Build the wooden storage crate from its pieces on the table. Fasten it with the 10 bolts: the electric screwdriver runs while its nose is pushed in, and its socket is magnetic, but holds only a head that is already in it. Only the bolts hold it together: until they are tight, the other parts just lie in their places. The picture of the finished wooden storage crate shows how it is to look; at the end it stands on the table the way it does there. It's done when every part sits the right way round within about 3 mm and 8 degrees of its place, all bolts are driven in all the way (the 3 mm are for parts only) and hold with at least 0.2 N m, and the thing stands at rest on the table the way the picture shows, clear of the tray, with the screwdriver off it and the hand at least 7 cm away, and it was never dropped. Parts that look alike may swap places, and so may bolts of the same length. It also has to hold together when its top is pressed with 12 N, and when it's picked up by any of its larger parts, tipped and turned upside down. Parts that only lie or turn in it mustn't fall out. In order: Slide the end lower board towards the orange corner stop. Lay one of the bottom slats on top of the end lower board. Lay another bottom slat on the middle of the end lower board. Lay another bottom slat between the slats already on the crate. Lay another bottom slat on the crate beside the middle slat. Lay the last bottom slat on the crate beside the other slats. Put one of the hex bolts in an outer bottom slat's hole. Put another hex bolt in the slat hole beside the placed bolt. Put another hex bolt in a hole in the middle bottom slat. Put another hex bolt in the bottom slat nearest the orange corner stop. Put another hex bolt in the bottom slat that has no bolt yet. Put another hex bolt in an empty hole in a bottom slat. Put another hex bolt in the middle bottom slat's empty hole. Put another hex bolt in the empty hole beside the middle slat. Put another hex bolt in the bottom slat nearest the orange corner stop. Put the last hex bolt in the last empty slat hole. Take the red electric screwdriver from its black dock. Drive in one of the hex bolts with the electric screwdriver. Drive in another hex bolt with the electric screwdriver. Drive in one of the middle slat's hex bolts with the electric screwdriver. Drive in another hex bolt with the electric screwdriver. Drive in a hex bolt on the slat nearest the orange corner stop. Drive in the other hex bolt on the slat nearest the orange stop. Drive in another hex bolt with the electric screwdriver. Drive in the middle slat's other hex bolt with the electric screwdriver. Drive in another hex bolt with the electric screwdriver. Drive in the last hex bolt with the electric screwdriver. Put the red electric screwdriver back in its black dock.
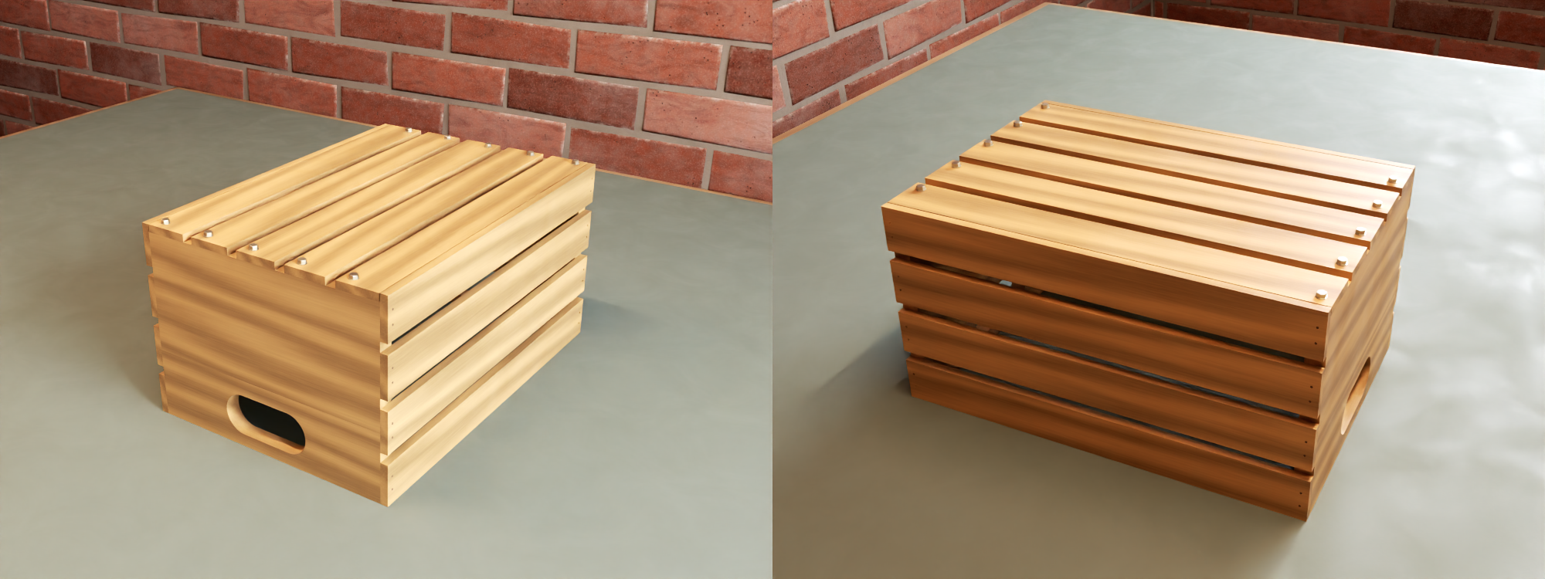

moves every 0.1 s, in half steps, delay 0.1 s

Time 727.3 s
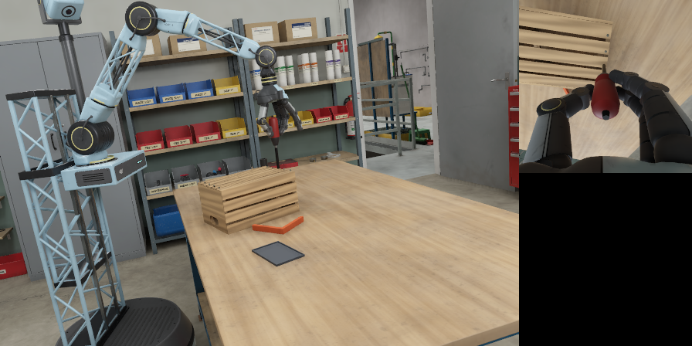C512 R512541653501600502581498558026t500473675i530514677m500522678r470595676e405424650

hold
hold
R500510500
hold
Ri500482493
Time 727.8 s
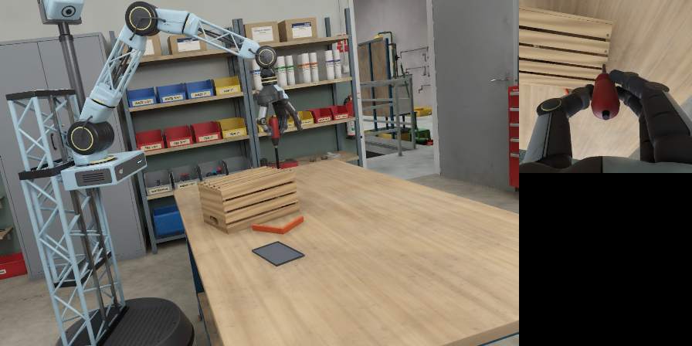C512 R512541653501600502581498558026t500473675i530514677m500522678r470595676e406424650

hold
hold
hold
hold
hold
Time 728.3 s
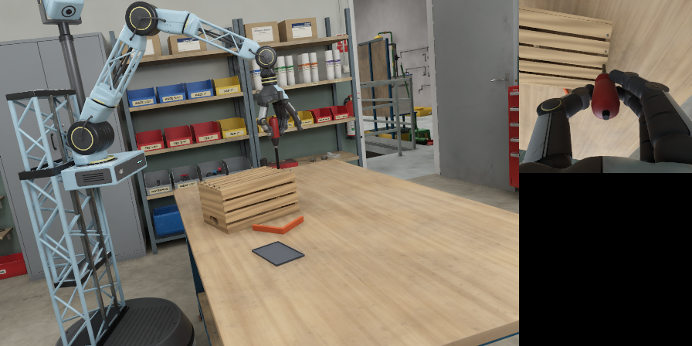C512 R512541653501600503581498558026t500473675i530514677m500522678r470595676e406424650

R498510499
hold
hold
hold
hold
